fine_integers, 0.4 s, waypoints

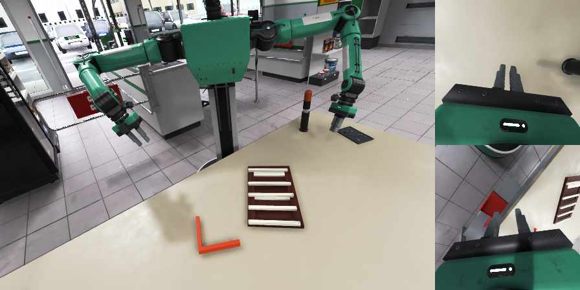R 483 -356 190, 0 41 -91, 0 91 41, 33. L 372 524 85, 21 -32 -92, -95 -27 -12, 10. Base. Camera 1260 6 643, -84 -5 -55, 1 99 -11
48266,-35639,18977,74,30682,6612,3250,37173,52439,8494,23452,-18145,5571,1049,0,0,0

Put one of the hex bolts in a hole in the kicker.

48267,-35626,18981,72,30675,6625,3250,32870,65598,6534,24624,-14272,6416,1049,-1,1,1
